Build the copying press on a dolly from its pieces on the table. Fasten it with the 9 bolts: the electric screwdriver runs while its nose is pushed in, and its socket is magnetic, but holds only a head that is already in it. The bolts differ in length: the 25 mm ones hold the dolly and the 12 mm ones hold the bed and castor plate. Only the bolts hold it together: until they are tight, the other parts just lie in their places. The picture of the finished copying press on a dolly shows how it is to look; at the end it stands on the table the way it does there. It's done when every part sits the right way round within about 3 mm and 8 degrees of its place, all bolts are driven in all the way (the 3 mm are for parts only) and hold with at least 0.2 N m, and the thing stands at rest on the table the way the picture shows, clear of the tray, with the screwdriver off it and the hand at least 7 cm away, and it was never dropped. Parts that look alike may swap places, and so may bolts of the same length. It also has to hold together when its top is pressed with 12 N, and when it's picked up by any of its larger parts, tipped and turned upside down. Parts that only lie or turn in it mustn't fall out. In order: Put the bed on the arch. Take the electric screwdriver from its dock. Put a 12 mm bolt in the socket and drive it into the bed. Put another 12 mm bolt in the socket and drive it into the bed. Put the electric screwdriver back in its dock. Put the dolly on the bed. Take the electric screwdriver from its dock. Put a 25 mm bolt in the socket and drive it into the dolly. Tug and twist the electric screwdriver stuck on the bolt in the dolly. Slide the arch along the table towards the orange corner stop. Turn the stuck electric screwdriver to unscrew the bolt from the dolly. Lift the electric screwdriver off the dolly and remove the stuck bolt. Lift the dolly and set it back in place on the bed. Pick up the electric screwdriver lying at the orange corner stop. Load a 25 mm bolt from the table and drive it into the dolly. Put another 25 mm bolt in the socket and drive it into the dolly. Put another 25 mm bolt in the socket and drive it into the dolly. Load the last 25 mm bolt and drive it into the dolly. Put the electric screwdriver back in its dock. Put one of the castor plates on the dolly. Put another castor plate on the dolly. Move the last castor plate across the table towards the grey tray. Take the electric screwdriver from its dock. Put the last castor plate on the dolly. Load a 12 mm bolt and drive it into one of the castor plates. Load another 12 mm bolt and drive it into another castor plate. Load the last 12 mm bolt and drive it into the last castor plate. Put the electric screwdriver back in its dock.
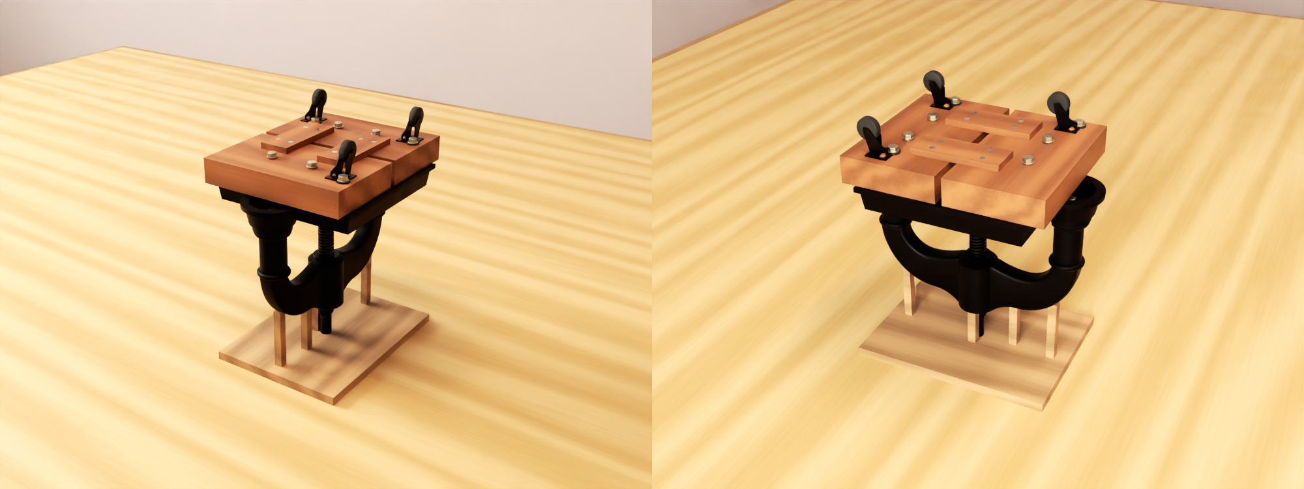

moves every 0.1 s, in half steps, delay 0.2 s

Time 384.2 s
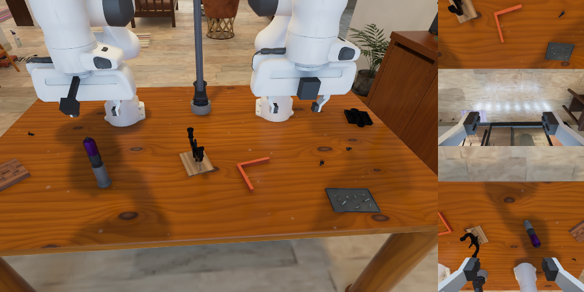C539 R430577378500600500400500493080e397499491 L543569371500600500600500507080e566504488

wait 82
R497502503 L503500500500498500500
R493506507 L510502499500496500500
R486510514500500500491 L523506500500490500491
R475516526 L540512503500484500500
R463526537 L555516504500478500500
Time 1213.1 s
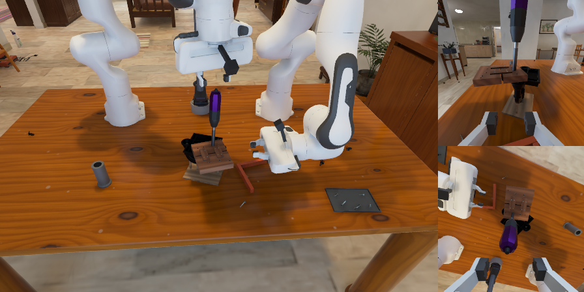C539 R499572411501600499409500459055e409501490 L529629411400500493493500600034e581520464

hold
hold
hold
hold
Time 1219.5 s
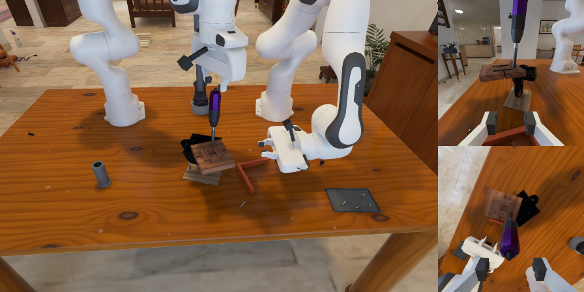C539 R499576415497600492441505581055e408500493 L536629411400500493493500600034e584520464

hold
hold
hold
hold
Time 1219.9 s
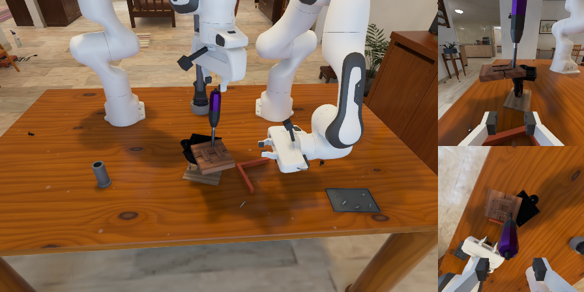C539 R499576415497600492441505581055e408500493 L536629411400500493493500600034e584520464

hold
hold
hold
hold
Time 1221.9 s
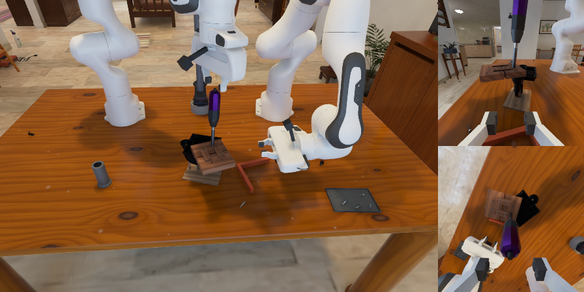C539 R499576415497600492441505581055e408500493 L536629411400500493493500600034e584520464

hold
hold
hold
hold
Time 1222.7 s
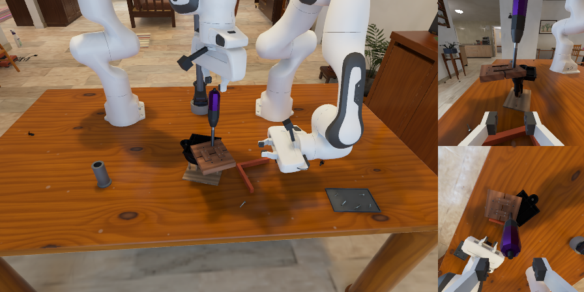C539 R499576415497600492441505581055e408500493 L536629411400500493493500600034e584520464

hold
hold
hold
hold
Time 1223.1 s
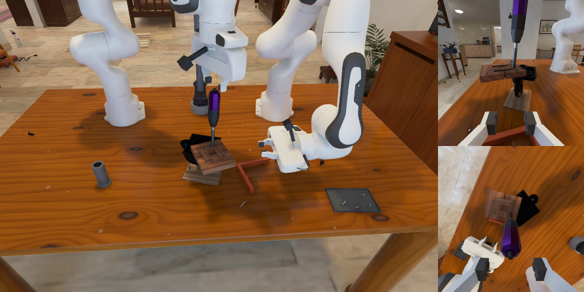C539 R499576415497600492441505581055e408500493 L536629411400500493493500600034e584520464

hold
hold
hold
hold
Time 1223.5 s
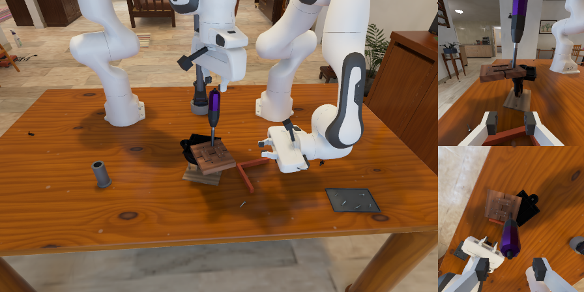C539 R499576415497600492441505581055e408500493 L536629411400500493493500600034e584520464

hold
hold
hold
hold
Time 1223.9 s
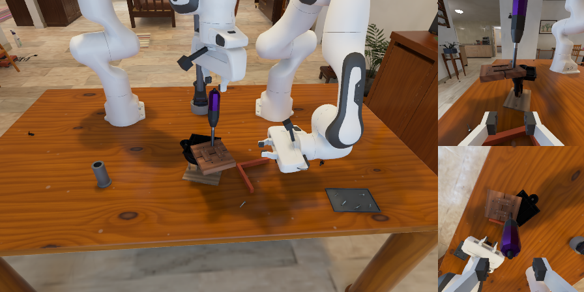C539 R499576415497600492441505581055e408500493 L536629411400500493493500600034e584520464

hold
hold
hold
hold
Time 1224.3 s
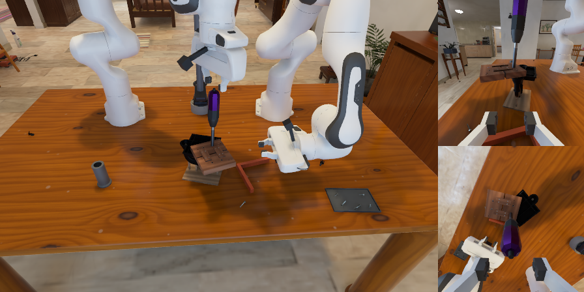C539 R499576415497600492441505581055e408500493 L536629411400500493493500600034e584520464

hold
hold
hold
hold
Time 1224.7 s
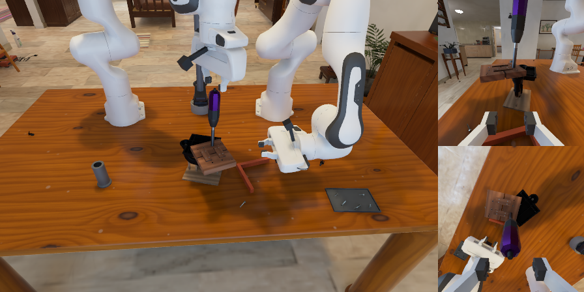C539 R499576415497600492441505581055e408500493 L536629411400500493493500600034e584520464

hold
hold
hold
hold
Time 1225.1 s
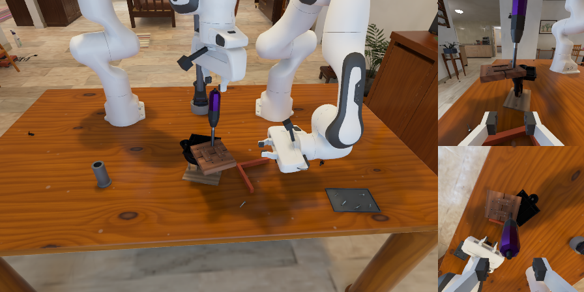C539 R499576415497600492441505581055e408500493 L536629411400500493493500600034e584520464

hold
hold
hold
R500500500499498501500
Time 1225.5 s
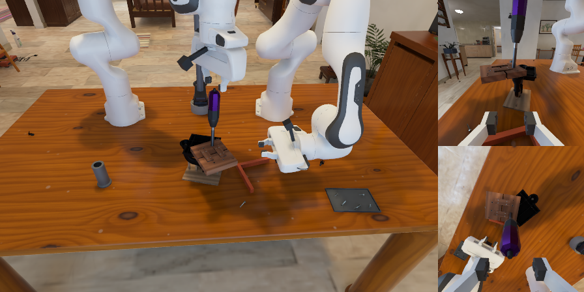C539 R499576415497600492441505581055e408500493 L536629411400500493493500600034e584520464

R500502500499494501500
R500504500500488500500
R500508500501478501500
R499508499501470504500
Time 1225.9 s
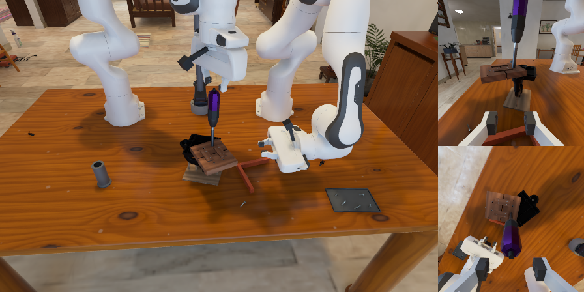C539 R499577415496600491438505578055e408500493 L536629411400500493493500600034e584520464

R499510499501466504500
R499510499500466503500
R499516499500472503500
R499520499501480501500
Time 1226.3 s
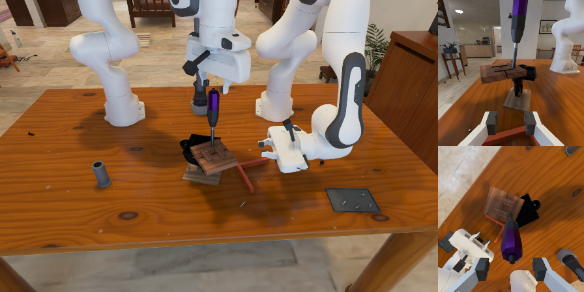C539 R499579415496600491420502561055e409501493 L536629411400500493493500600034e584520464

R500528497501490501500
R500530497500496500500
R500528497
R500520497
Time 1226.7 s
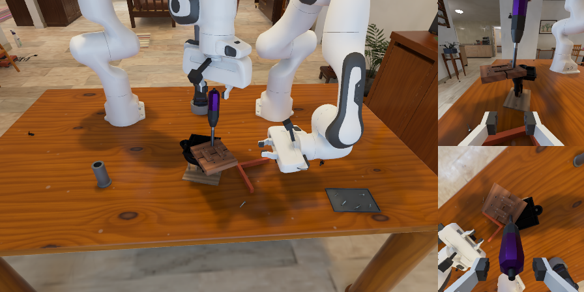C539 R498584414496600491415501552055e409501491 L536629411400500493493500600034e584520464

R499514499
R500506500
hold
R500500500500500500460
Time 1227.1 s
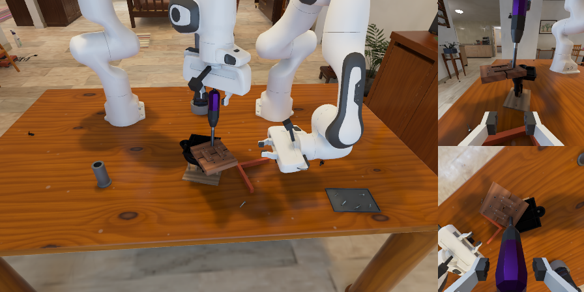C539 R498587414496600491415501552055e410501490 L536629411400500493493500600034e584520464

R500500500500500500460
R500500500500500500460
R500500500500500500460
hold
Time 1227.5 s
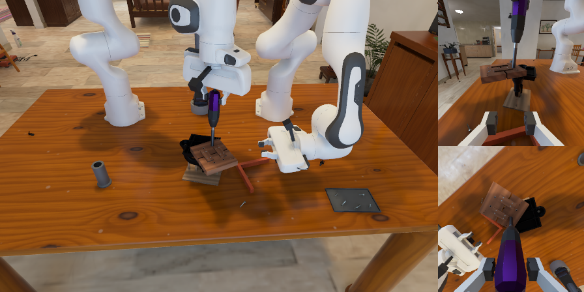C539 R498587414496600491415501552032e410501490 L536629411400500493493500600034e584520464

hold
hold
hold
hold
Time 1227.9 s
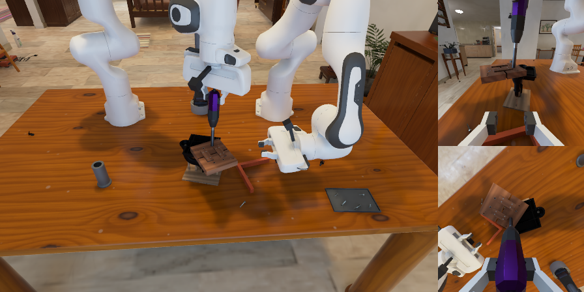C539 R498587414495599490415501552032e410501490 L536629411400500493493500600034e584520464

hold
hold
R503500503
hold
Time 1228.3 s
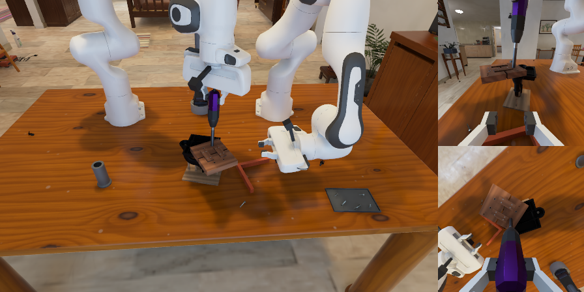C539 R498587414495599490415501552032e410501490 L536629411400500493493500600034e584520464

R503500503
hold
hold
R503498503504496496500
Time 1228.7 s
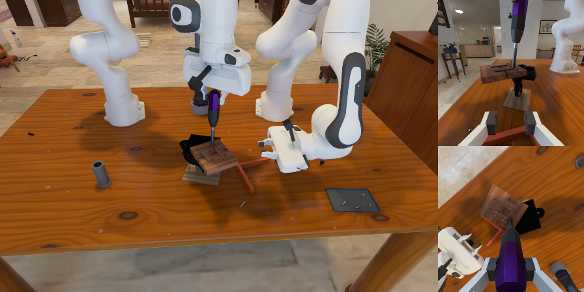C539 R498587414495599490415501552032e410501490 L536629411400500493493500600034e584520464

R501498504504488496500
R501502504503476497500
R501498507503468497500
R501498504504464496500
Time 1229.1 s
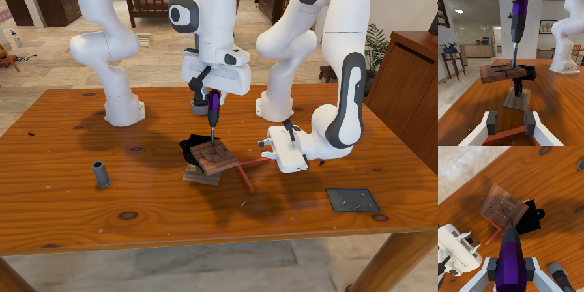C539 R498587414496599489410501544032e410501490 L536629411400500493493500600034e584520464

R501500504504462496500
R501500504504462496500
R500500503504462496500
R500500503504462496500
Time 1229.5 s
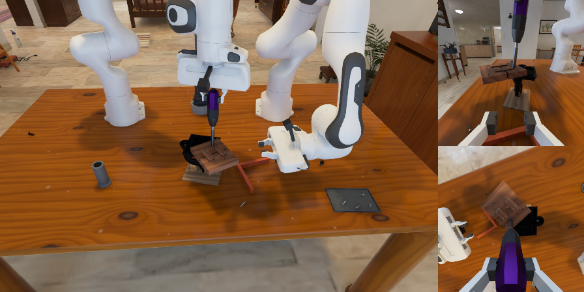C539 R497587414499599488402501518032e409501492 L536629411400500493493500600034e584520464

R500500503504462496500
R500500503506462497500
R500500503506462497500
R500500503506462497500
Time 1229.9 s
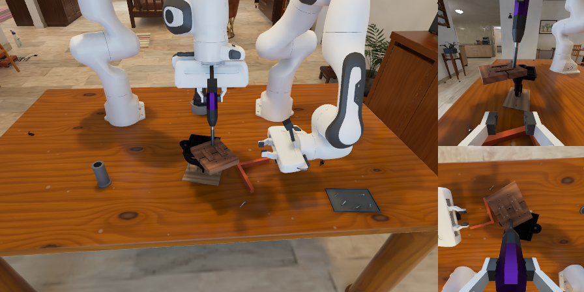C539 R497587414502599487400501493032e408500493 L536629411400500493493500600034e584520464

R500500503506462497500
R500500503507462496500
R500502503507462499500
R499500501507464499500
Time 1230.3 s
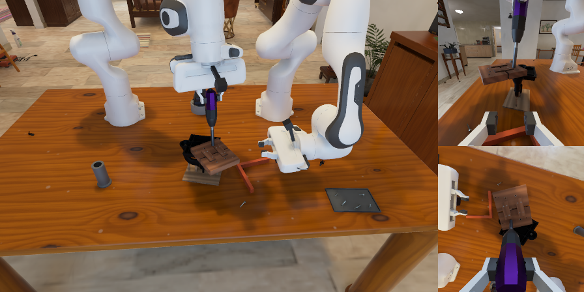C539 R496587413506599488408501461032e407500494 L536629411400500493493500600034e584520464

R499500501507462499500
R497500503506462500500
R494498500503464500500
R494498500504462501500
